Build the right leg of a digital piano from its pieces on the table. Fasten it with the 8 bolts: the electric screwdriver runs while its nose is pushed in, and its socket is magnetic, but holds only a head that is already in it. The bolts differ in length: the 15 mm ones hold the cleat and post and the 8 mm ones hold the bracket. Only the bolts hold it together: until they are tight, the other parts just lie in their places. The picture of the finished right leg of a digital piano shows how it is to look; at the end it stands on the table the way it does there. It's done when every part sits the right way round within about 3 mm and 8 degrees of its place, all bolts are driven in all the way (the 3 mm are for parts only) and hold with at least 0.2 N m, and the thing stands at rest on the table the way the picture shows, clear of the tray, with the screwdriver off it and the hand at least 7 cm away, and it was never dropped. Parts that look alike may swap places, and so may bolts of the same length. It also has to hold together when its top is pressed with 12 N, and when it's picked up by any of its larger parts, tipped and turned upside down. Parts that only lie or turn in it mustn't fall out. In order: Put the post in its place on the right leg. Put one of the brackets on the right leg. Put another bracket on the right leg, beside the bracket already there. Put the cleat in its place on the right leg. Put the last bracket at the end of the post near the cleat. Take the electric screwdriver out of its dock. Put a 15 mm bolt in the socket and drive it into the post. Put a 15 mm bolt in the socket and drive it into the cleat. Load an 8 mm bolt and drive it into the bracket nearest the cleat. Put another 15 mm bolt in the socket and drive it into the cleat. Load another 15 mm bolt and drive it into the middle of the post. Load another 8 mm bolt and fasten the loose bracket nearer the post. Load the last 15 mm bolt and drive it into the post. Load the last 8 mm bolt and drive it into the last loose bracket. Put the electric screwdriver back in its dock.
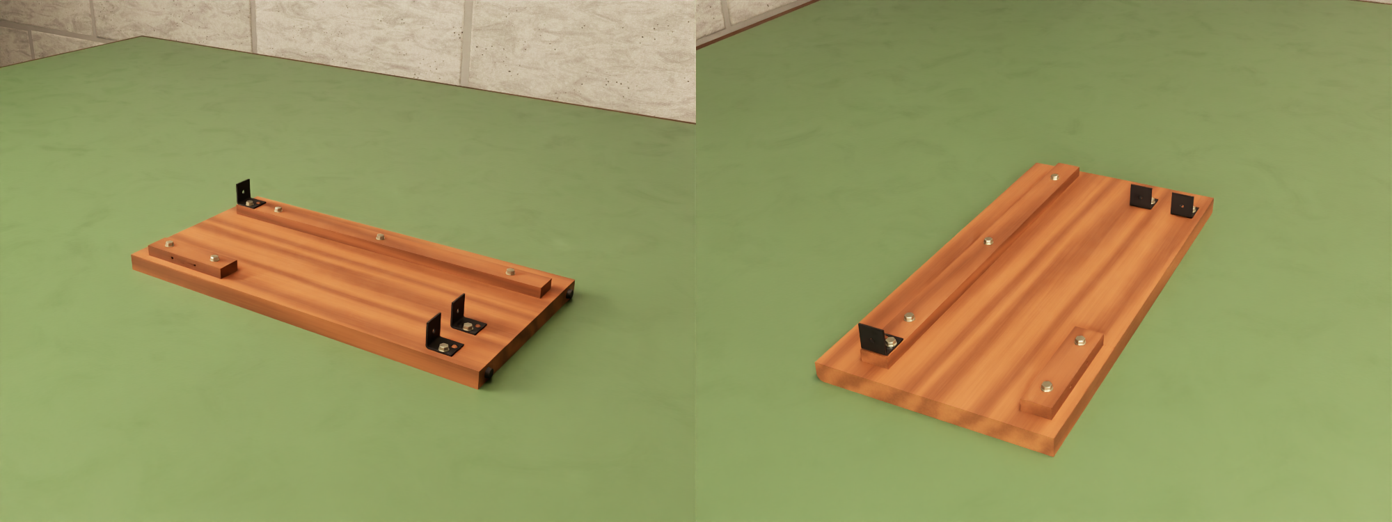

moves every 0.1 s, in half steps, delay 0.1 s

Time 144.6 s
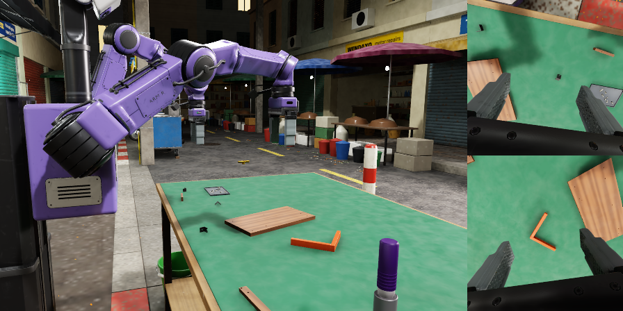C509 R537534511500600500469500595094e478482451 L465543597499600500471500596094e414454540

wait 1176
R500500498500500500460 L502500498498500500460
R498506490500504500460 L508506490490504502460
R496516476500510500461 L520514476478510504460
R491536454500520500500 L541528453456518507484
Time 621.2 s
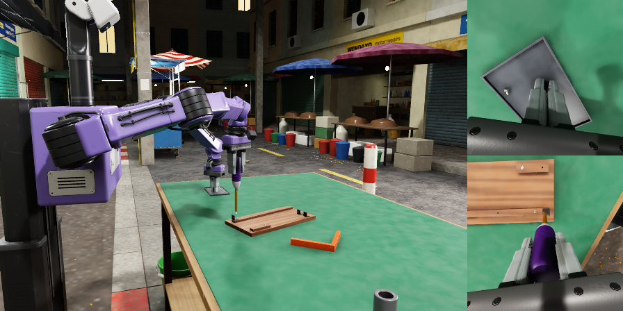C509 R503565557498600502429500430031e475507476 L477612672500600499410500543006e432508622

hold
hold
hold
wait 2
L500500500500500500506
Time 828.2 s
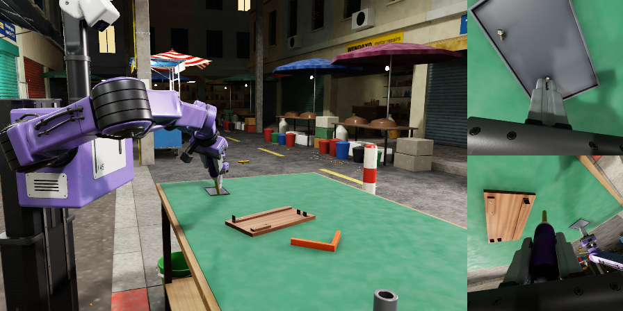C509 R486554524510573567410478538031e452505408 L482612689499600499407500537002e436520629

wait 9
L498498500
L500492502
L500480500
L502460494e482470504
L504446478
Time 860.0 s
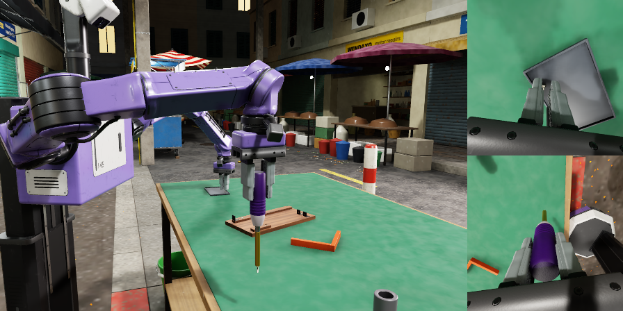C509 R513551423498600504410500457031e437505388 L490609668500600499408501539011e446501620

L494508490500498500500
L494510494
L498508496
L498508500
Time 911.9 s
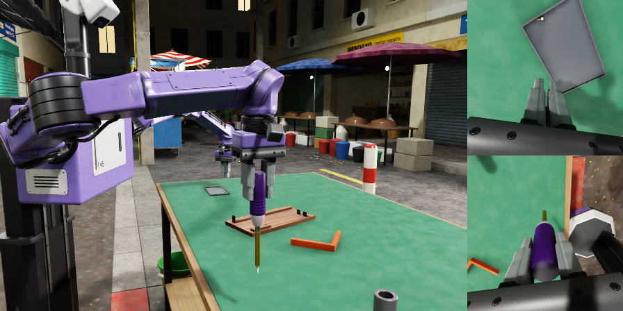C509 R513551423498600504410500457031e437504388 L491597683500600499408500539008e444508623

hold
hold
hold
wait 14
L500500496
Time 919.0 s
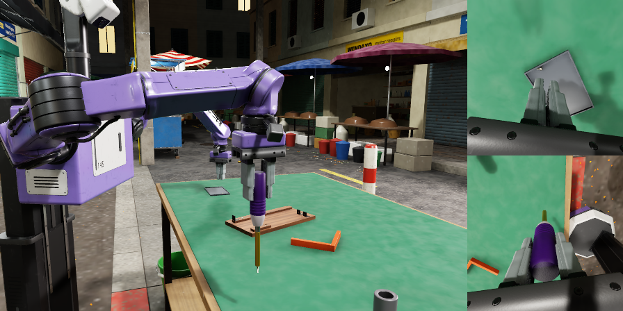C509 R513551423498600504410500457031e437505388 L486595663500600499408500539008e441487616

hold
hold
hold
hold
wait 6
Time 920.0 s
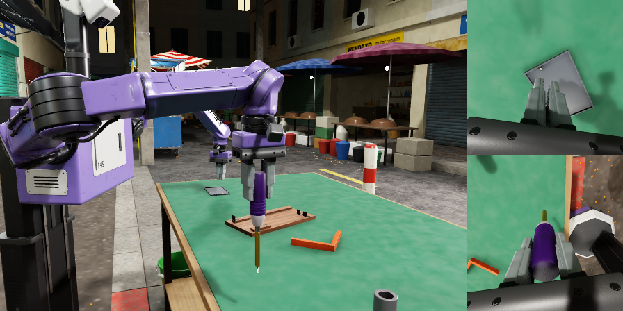C509 R513551423498600504410500457031e437505388 L486595663500600499408500539008e441487616

hold
hold
hold
hold
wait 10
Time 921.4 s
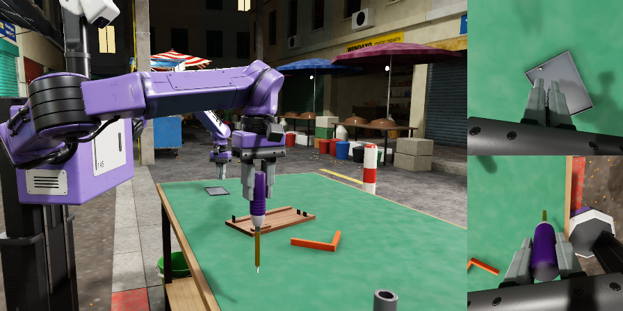C509 R513551423498600504410500457031e437505388 L486595663500600499408500539008e441487616

hold
L498500500500500500506
L500504498500508500500
L502510498500520500500
L504520496500546500500
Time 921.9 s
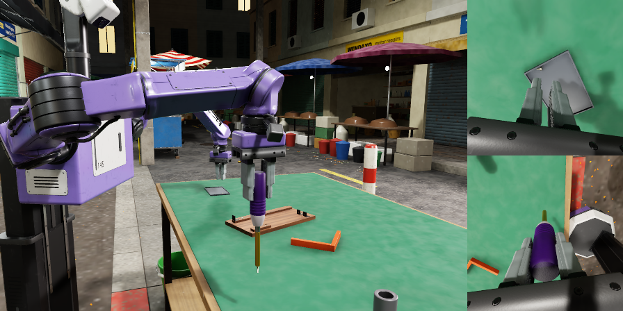C509 R513551423498600504410500457031e437505388 L486595663500600499409500541014e441487616

L506532496500576500500
L506544498500598500500
L508550498500610500500
L508546500500598500500
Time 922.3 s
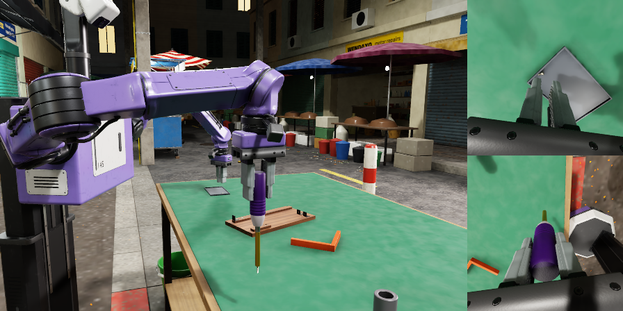C509 R513551423498600505410500457031e437505388 L487600662500600499434500575014e439493620

L506534500500576500500
L504520500502546500500e486522516
L500508500502524500500
hold
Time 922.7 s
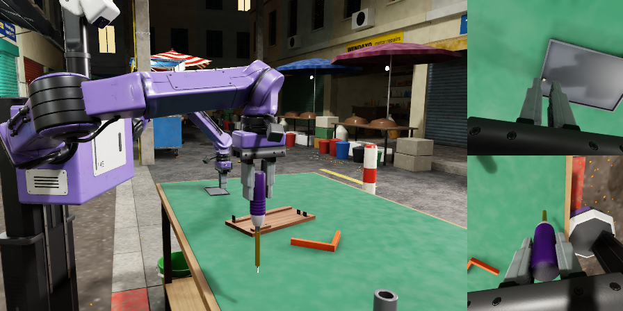C509 R513551423498600504410500457031e437505388 L488606663499600500470500596014e437497624

hold
hold
hold
hold
hold
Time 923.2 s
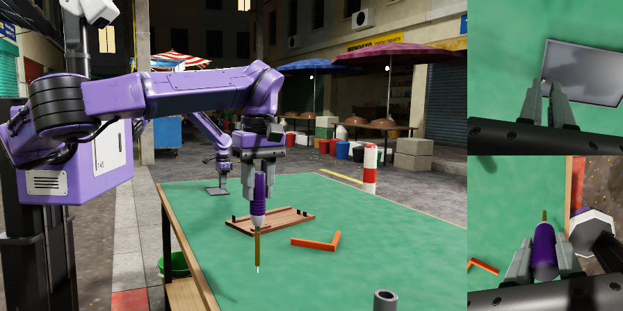C509 R513551423498600504410500457031e437505388 L488606663499600500473500596014e436497624

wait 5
L500502500
L498504500
L498508500
L498510498498500498500
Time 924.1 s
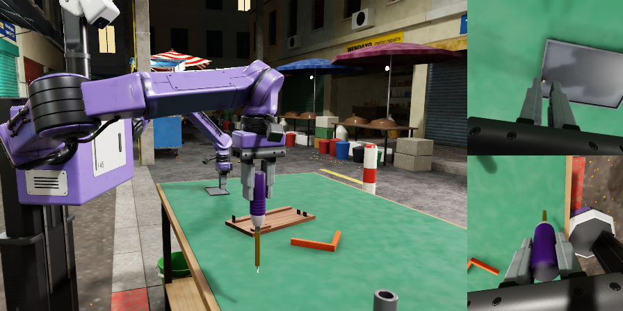C509 R513551423498600504410500457031e437505388 L488606663499600500473500596014e436498624

L500512498
L500512498
L500512500
L500512502
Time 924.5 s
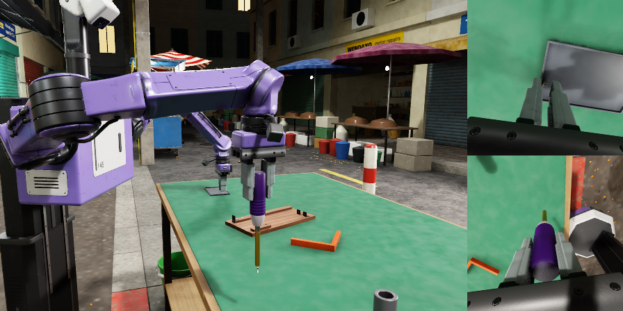C509 R513551423498600504410500457031e437505388 L488609662500600499473501596014e436499625

L500512502
L498512502
L500512502
hold
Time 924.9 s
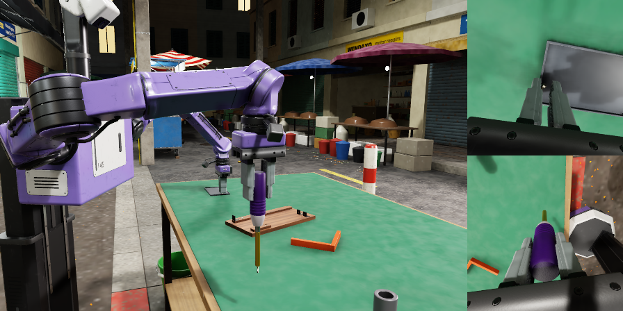C509 R513551423498600504410500457031e437505388 L488611663500600499473501596014e437500625

hold
L498502502
L496500504
L496500508
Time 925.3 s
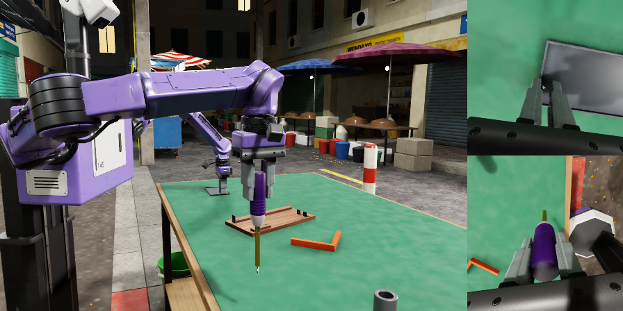C509 R513551423498600504410500457031e437505388 L488611663500600499473501596014e437501625

L498500510
L498500512
L496500512
L494498512
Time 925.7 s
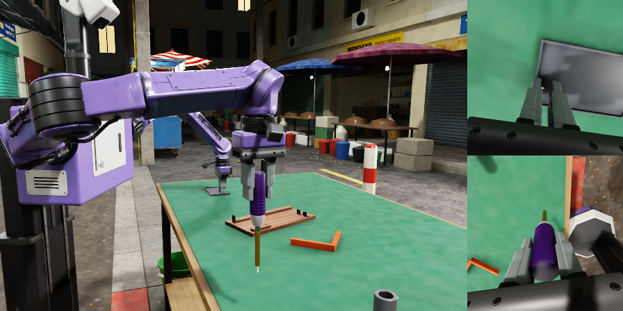C509 R513551423498600504410500457031e437505388 L488611665500600499473501596014e436502626

L494498510
L496500508
L498500506
hold
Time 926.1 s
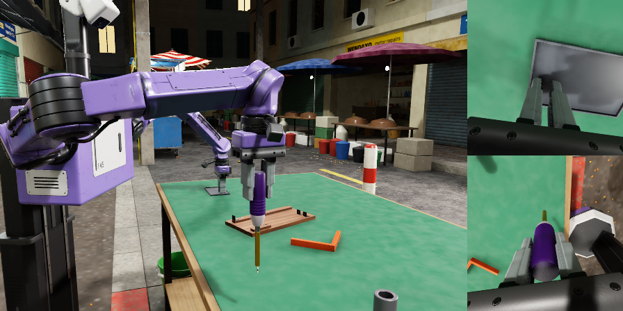C509 R513551423498600504410500457031e437505388 L487611666500600499473501596014e436503626

hold
hold
hold
hold
hold
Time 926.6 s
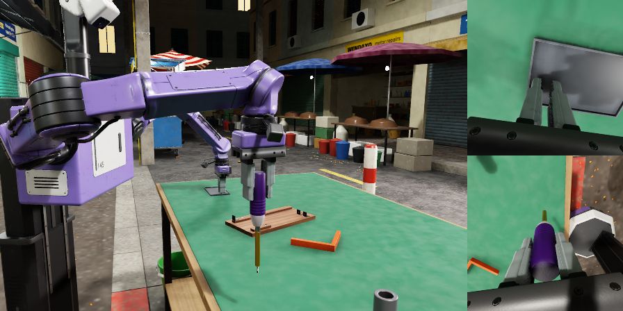C509 R513551423498600504410500457031e437505388 L487611666500600499473501596014e436503626

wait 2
L500496500
L498492500
L498484500
L498474498
L500470498
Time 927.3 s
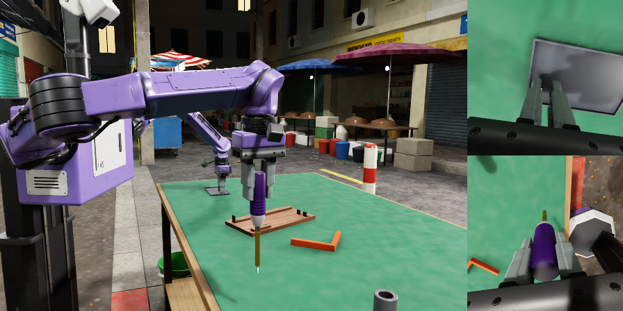C509 R513551423498600504410500457031e437505388 L487610666500600499473501596014e435501626

L500472498
L502480500
hold
hold
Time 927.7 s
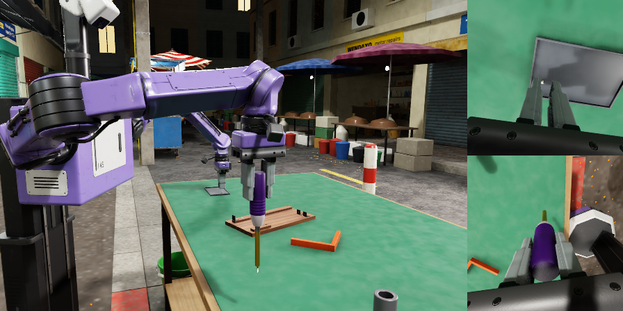C509 R513551423498600504410500457031e437505388 L487606666500600499473501596014e435499625

hold
hold
hold
hold
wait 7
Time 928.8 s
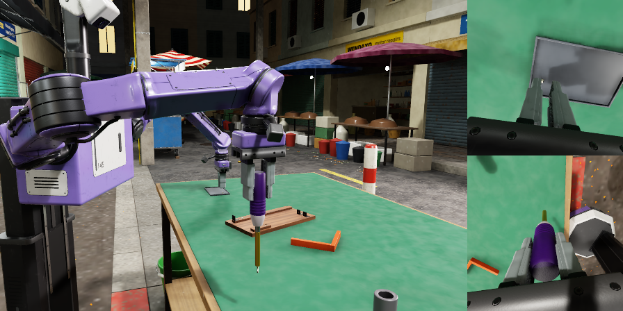C509 R513551423498600504410500457031e437505388 L487605666500600499473501596014e435499625

hold
hold
hold
hold
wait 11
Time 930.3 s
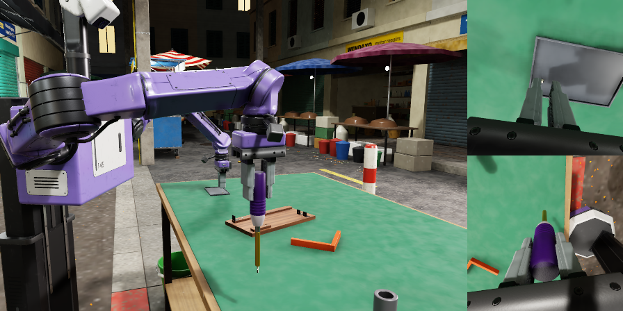C509 R513551423498600504410500457031e437505388 L487605666500600499473501596014e435499625

hold
hold
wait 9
L500500500500502500503
L500500500500512500500
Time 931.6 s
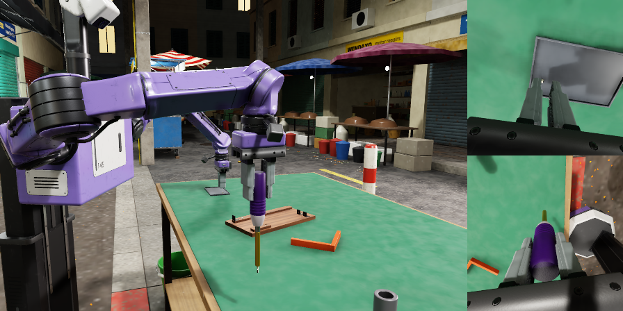C509 R513551423498600504410500457031e437505388 L487605666500600499473501596014e435499625

L500498498500530500495
L502498498500556500500
L502500494500582500500e490504506
L502502494500604500500e494504506
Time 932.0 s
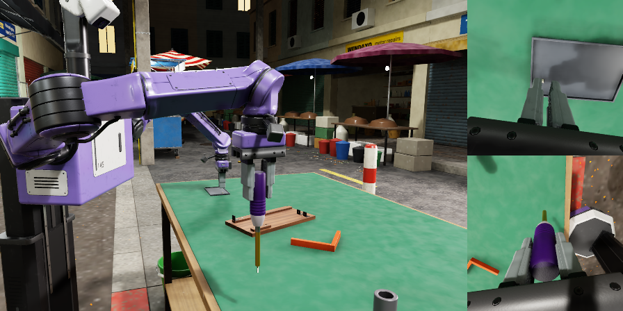C509 R513551423498600504410500457031e437505388 L487605666500600499492501600012e434500626

L504502492502618500500e496502502
L504502494502624500500e498502502
L504502492502624500500e502500498
L502500494500616500500e502498500
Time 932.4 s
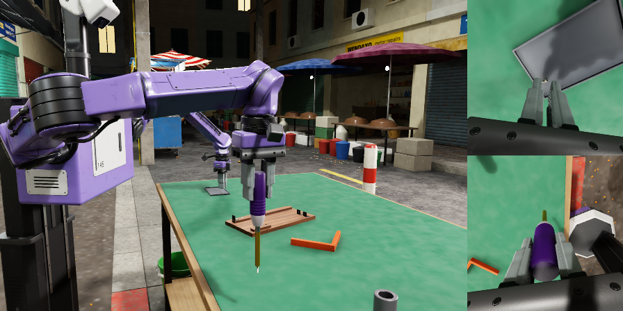C509 R513551423498600504410500457031e437505388 L488606665499600500555500583012e433500626

L500502494500604500500e504496498
L500500494500578500500
L500502496500554500500
hold
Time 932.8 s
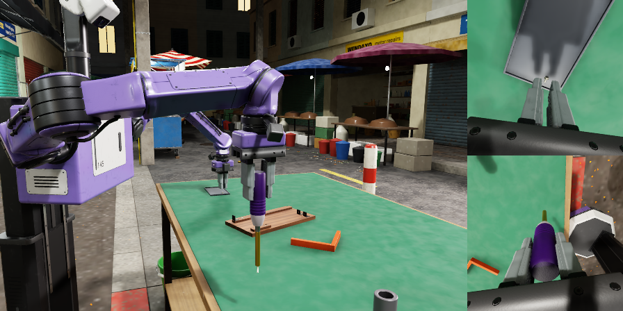C509 R513551423498600504410500457031e437504388 L489606664499600500589500545012e434499626

L500500498500512500500
hold
L500498500
hold
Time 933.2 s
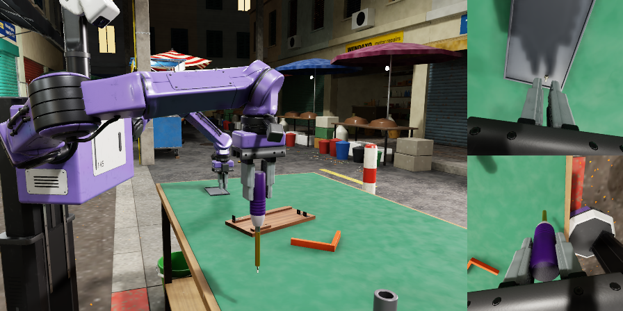C509 R513551423498600504410500457031e437504388 L489606664499600501594500533012e433500626

hold
hold
hold
hold
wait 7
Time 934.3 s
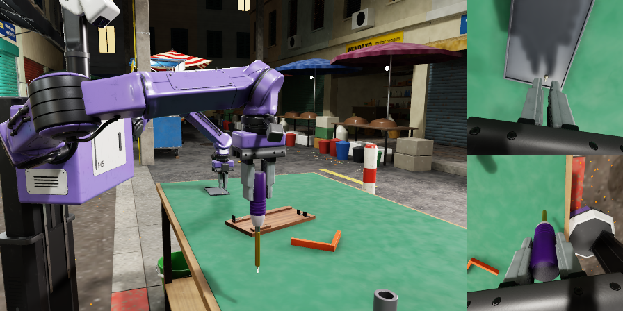C509 R513551423498600504410500457031e437504388 L489606664499600501594500533012e433500626

L498502502
L498506504
L496510508500498500500
L496510510
L496510510
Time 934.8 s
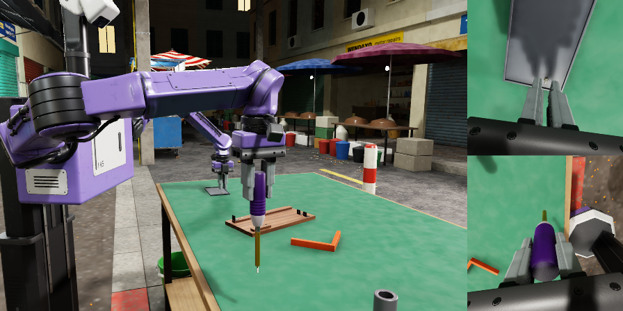C509 R513551423498600504410500457031e437504388 L489607665499600501594500534012e433500627

L498510510500498500500
L496512508
L496512506
L498512506
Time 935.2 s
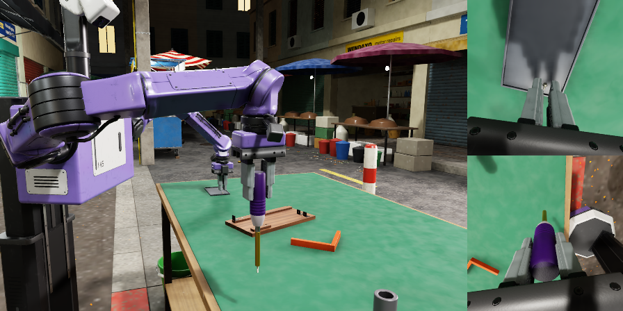C509 R513551423498600504410500457031e437504388 L488609666499600500594501535012e433502627

L498512504
L498514504
L498514502
L500512502
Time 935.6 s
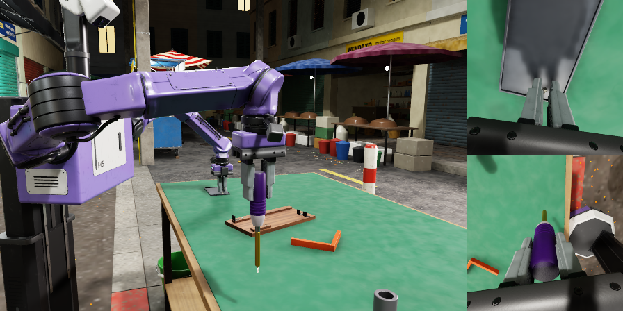C509 R513551423498600504410500457031e437504388 L488611667499600501594501535012e433505628

L500508502
hold
hold
hold
L498500500500500500495
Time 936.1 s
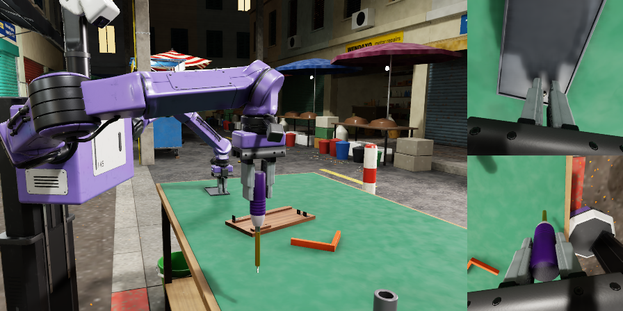C509 R513551423498600504410500457031e437504388 L488612667499600501594501535012e434506628

hold
hold
L500500500500500500497
hold
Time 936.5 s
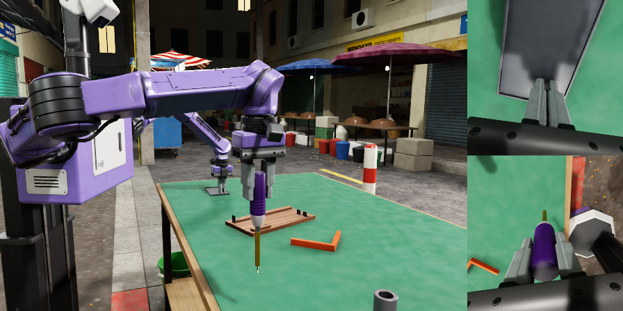C509 R513551423498600504410500457031e437504388 L488612667499600501594501535006e434506628

hold
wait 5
L500498502
L498498504
L498498508
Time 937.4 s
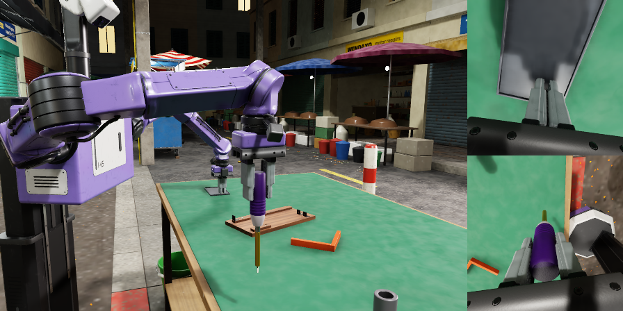C509 R513551423498600504410500457031e437504388 L488612667499600501594501535006e434506628

L496498510
L496498512
L494500512
L494500512
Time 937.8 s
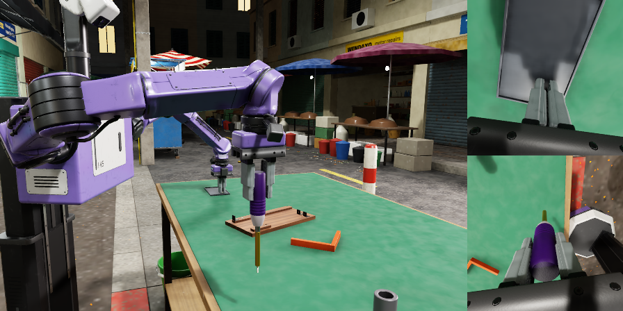C509 R513551423498600504410500457031e437504388 L487612669499600501594501535006e433506629

L494500512
L494500514
L494500514
L494500514
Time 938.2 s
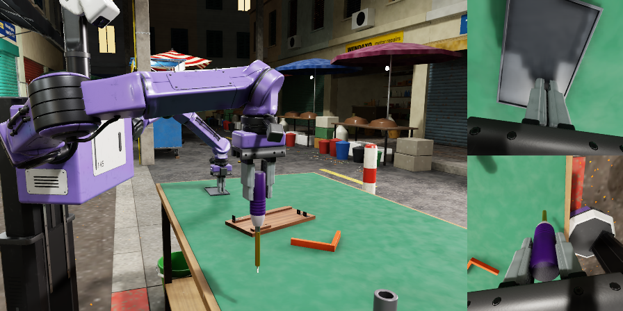C509 R513551423498600504410500457031e437504388 L487612671499600500594501535006e433507629

L496500512
hold
L498500504
hold
